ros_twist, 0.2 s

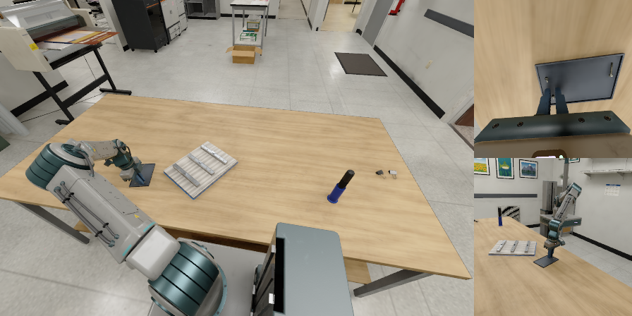R 502 -403 16, -15 -3 -99, 21 -98 0, 9. Base. Head -80 47. Camera -62 71 784, 12 -67 -73, -98 -17 0

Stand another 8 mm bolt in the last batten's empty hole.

twist: {linear: {x: 0.000, y: 0.000, z: 0.000}, angular: {x: 0.00, y: 0.00, z: 0.00}}
gripper: {position: 0.000}
cmd_vel: {linear: {x: 0.000, y: 0.000}, angular: {z: 0.00}}
head: {pan: 0.00, tilt: 0.00}
